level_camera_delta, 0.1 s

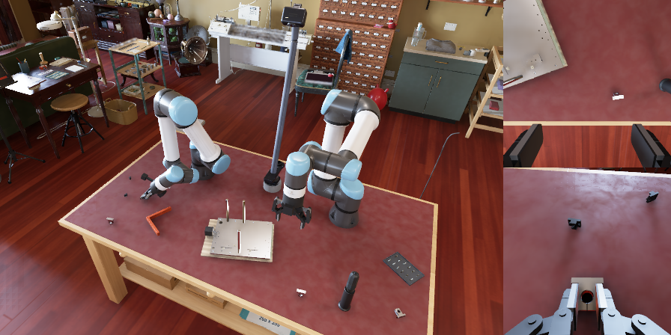R -540 1225 1341, -68 70 21, 31 1 95, 17. L 163 939 888, -1 100 -1, 91 0 -42, 85. Camera 1252, 1 61 79, 100 -2 0

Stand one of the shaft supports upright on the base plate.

R499494500501500499492
